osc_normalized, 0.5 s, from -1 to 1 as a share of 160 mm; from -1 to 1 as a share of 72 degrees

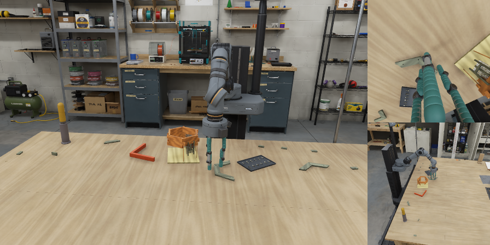R 622 -90 41, 1 1 -100, 4 -100 -1, 49. Base. Camera 1678 -116 595, -94 -9 -33, -10 100 0

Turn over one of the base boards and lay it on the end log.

[-0.072, 0.067, -0.144, -0.007, 0.002, 0.005, 0.23, 0.000, 0.000, 0.000]
